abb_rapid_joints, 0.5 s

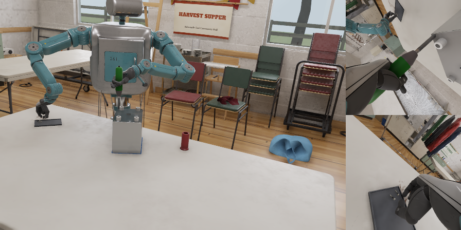R joints 65 60 -103 98 -117 91 -3, 311 -434 784, 0 1 -100, -63 -78 0, 3, tips 18 34 107, 18 60 108, 7 44 74. L joints 56 34 -65 114 19 -34 -50, 556 16 1068, 97 -15 -18, 18 97 15, 0, tips 18 -62 117, 22 -68 124, 5 -38 119. Torso joints 350. Base. Camera 2086 132 1459, -94 10 -33, 9 99 7
T_ROB_R: MoveAbsJ [64.6,60.3,-103.5,98.0,-116.6,90.7,-2.7], vmax, fine, tool0;
T_ROB_R: g_MoveTo 3.2;
T_ROB_R: Set_thumb [17.8,33.8,106.6];
T_ROB_R: Set_index [18.0,60.4,107.8];
T_ROB_R: Set_middle [6.7,43.6,73.7];
T_ROB_L: MoveAbsJ [55.6,34.5,-64.7,113.5,19.5,-33.7,-50.1], vmax, fine, tool0;
T_ROB_L: g_MoveTo 0.0;
T_ROB_L: Set_thumb [18.4,-62.4,116.7];
T_ROB_L: Set_index [21.6,-67.5,123.8];
T_ROB_L: Set_middle [5.0,-38.0,119.2];
Set_torso [349.6];
Set_base [0.0,0.0,0.0];

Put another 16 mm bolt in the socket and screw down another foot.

T_ROB_R: g_MoveTo 3.0;
T_ROB_R: Set_thumb [18.0,34.0,106.9];
T_ROB_R: Set_index [17.9,60.4,107.7];
T_ROB_R: Set_middle [6.7,43.6,73.4];
T_ROB_L: MoveAbsJ [59.7,35.2,-64.5,115.7,23.3,-36.7,-50.1], vmax, fine, tool0;
T_ROB_L: Set_thumb [22.4,-78.5,106.7];
T_ROB_L: Set_index [20.0,-51.2,117.9];
T_ROB_L: Set_middle [5.0,-33.9,116.8];
